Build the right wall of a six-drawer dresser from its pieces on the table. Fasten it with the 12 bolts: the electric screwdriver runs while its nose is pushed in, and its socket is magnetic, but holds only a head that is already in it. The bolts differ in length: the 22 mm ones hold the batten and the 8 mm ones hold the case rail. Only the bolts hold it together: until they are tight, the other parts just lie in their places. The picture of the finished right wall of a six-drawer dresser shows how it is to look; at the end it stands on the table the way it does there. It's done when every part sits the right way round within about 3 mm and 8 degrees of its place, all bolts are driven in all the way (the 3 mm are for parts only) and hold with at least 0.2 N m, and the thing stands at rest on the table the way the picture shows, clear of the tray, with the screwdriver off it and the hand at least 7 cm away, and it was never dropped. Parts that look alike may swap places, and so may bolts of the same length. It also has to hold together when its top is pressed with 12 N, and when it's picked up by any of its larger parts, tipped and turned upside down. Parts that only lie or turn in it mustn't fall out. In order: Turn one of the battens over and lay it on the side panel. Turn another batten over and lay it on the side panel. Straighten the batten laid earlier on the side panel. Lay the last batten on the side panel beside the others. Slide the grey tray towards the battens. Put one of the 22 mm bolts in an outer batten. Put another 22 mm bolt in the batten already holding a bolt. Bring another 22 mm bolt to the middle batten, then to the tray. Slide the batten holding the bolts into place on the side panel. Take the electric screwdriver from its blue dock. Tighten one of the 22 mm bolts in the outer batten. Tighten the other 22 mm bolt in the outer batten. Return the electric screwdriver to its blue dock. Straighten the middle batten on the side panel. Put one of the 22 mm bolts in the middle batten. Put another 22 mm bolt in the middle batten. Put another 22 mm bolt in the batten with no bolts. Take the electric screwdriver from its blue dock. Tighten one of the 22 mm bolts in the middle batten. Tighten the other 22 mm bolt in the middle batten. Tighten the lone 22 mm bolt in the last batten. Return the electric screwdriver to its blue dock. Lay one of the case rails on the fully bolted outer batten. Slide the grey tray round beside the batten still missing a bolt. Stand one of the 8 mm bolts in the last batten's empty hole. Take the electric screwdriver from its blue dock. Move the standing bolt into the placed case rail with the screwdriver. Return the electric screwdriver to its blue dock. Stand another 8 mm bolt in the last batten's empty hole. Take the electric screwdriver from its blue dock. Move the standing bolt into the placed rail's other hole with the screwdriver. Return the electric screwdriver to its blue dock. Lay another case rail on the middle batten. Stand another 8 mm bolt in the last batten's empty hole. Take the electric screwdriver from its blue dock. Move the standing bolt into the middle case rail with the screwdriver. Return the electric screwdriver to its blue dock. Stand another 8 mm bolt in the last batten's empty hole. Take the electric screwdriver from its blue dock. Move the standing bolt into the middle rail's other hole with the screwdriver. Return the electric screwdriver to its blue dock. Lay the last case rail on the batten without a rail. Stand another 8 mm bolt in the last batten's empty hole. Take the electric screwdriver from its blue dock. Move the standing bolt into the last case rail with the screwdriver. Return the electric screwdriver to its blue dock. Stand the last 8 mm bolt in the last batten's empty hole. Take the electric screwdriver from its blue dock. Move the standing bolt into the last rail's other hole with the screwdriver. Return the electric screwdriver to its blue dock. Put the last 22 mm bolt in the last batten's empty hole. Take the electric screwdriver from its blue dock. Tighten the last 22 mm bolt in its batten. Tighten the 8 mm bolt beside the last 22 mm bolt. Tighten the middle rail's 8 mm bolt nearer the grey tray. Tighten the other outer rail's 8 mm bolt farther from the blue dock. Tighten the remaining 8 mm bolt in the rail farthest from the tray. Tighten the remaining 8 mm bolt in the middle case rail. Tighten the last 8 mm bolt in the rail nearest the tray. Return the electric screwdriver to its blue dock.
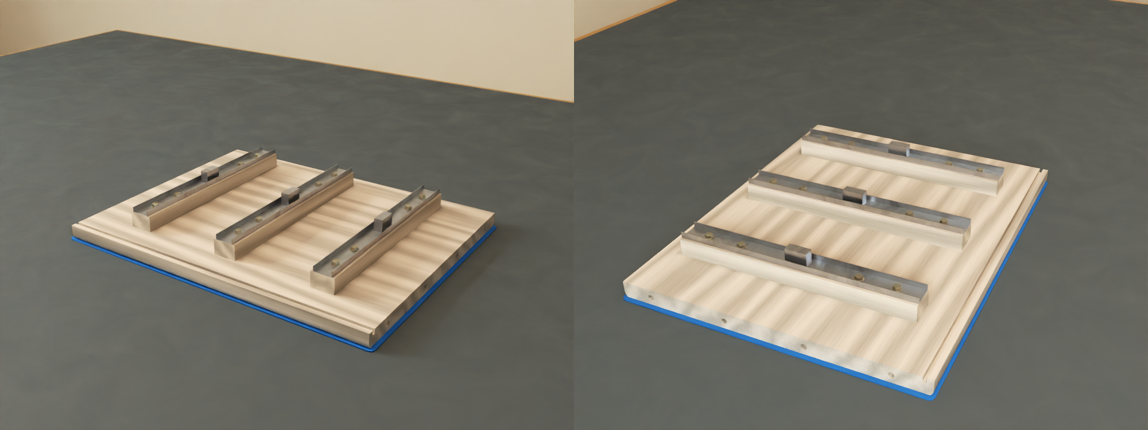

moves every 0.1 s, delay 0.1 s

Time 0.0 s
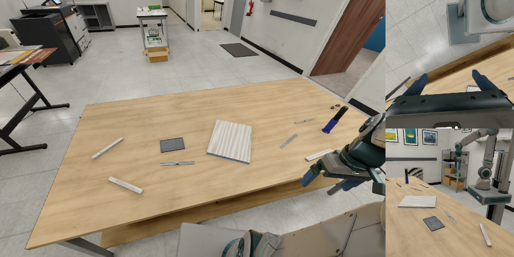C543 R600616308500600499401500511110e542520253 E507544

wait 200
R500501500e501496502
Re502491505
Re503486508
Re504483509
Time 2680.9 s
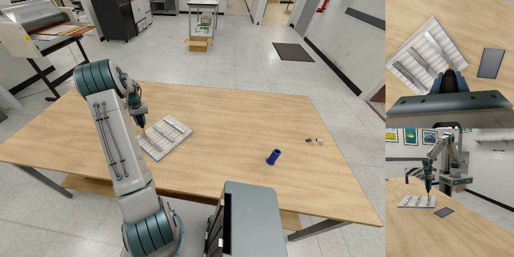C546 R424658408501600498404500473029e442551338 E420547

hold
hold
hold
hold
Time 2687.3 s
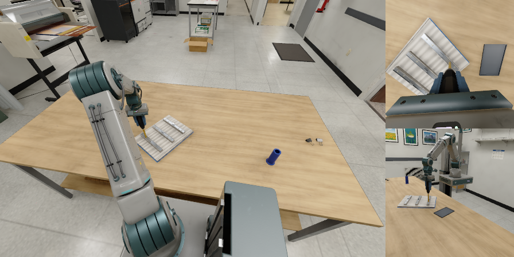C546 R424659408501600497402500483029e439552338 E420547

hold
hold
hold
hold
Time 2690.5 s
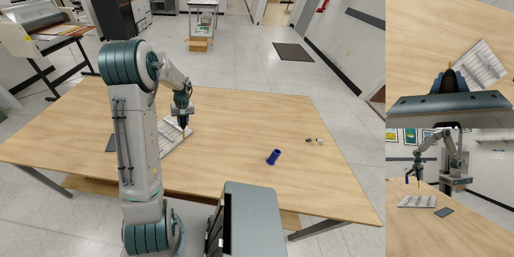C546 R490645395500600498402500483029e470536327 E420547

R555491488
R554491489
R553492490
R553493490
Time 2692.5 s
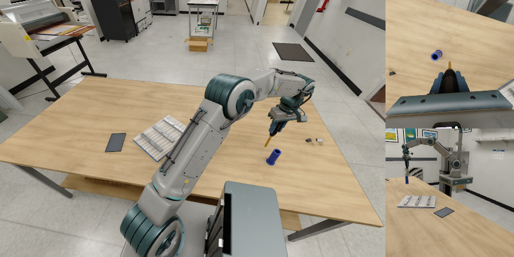C546 R597633372500600498402499483029e526559328 E420547

R532499493
R524499495
R515499497
R506499498
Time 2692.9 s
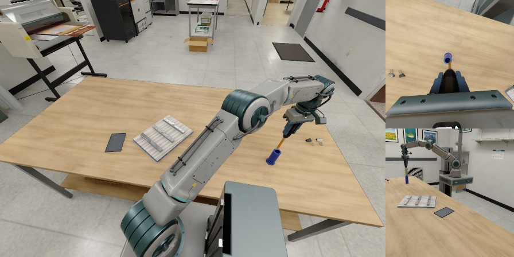C546 R609633369500600498401499483029e534567327 E420547

hold
hold
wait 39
R500501500
R500505500
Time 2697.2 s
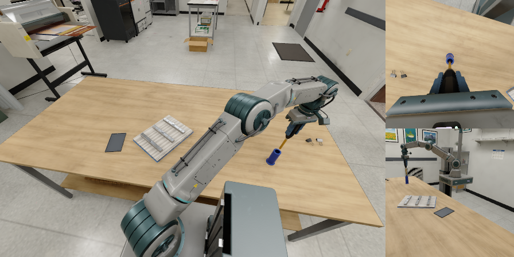C546 R610633369500600498401500483029e534567327 E420547

R499513501
R499521501
R499529500
R499534500
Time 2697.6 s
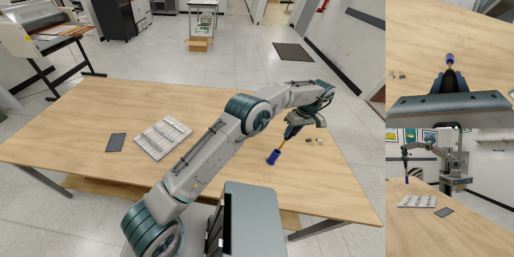C546 R610639369500600498401500483029e535569328 E420547

R499535500
R500531500
R501525500
R500519500
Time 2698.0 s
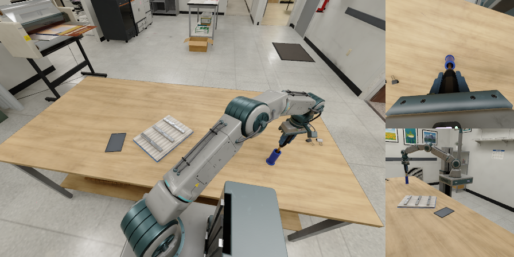C546 R610653369500600498401500483029e536573330 E420547

R499513500
R500507500
R500503499
hold
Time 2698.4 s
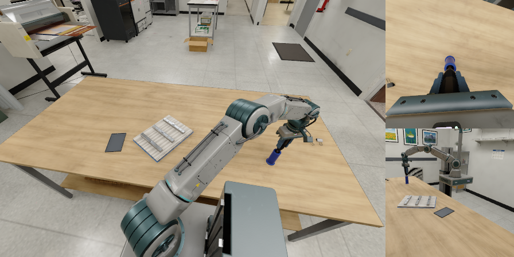C546 R610658369500600498401500483029e536574331 E420547

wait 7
R500499500
R500500500
R500502499
R500503499
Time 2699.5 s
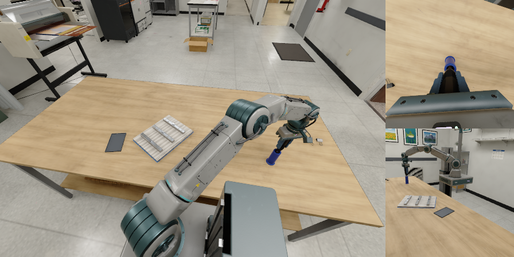C546 R610659369500600498401500483029e536575331 E420547

R500503499
R500502500
R500503500
R500504500
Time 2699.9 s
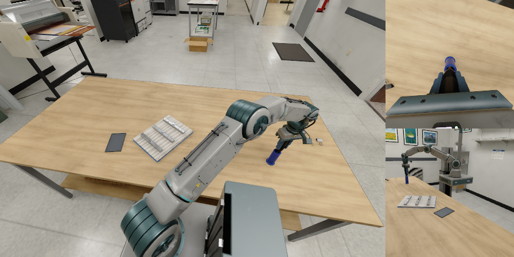C546 R610660369500600498401500483029e537575331 E420547

R500504500
R499504500
R499504500
R499504500
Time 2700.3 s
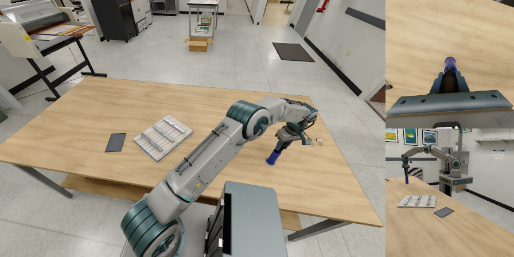C546 R610662369500600498401500483029e537576331 E420547

R500503500
hold
hold
hold
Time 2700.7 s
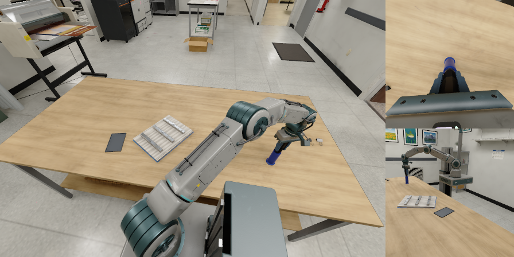C546 R610664369500600498401499483029e537577331 E420547

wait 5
R501501500500500499533
hold
hold
hold
hold
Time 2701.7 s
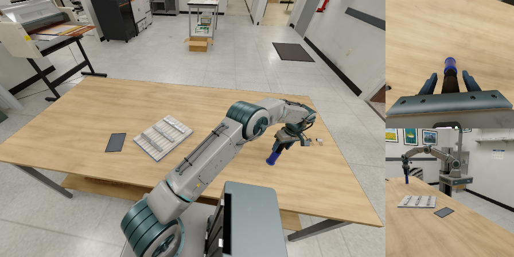C546 R610664369500600498401500483062e537577331 E420547

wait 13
R499495500
R499489500
R499479500
R500470499
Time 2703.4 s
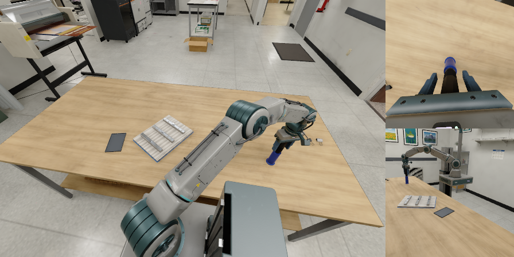C546 R610661369501600498401500483062e536574331 E420547

R500463499
R500459499
R500461500
R500465500
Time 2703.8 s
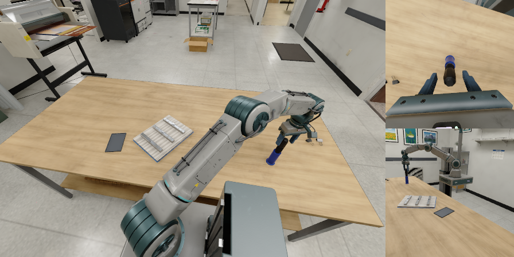C546 R610646369501600498401500483062e534569329 E420547

R500474500
R500482500
R500491500
hold
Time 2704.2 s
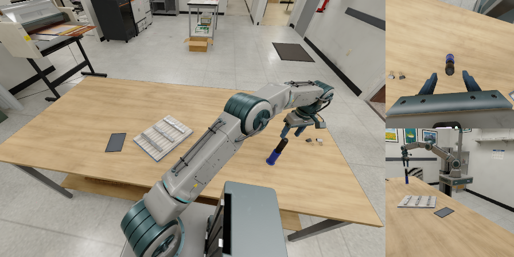C546 R610636369501600498402500483062e534567328 E420547

hold
hold
hold
hold
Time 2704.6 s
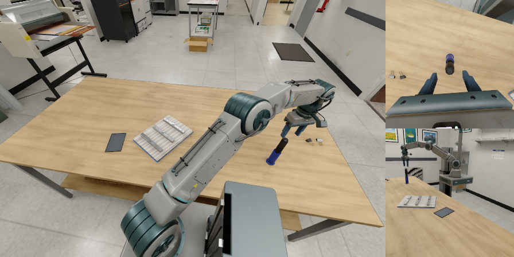C546 R610636369500600498401500483062e534567327 E420547

hold
hold
hold
hold
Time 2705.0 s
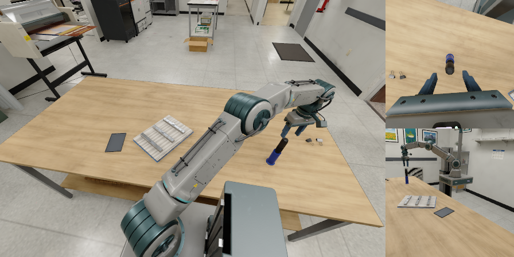C546 R610636369500600498401500483062e534567327 E420547

done
